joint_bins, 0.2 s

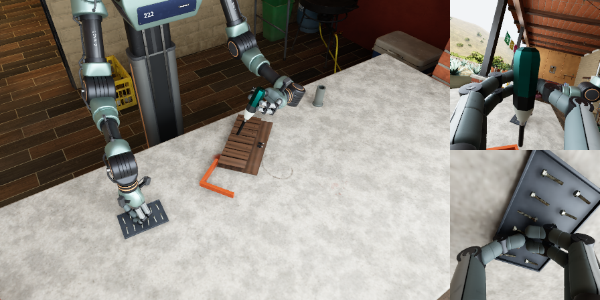R joints 24 16 60 12 -79 -32, 548 -384 3, 8 -5 -100, 91 42 5, 0, tips 0 -9 129, 12 8 130, -12 8 131. L joints 18 7 65 119 -84 3, 553 83 291, 20 -91 36, -97 -13 21, 27, tips 0 23 145, 12 -21 146, -12 -22 146. Torso joints 781. Base. Camera 1252 -496 964, -59 39 -70, 55 84 0

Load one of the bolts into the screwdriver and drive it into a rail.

128 128 128 128 128 128 0 128 128 127 128 127 128 128 128 128 128 128 128 128 128 128 26 128 128 128 128 128 128 128 128 128 128 128 128 128
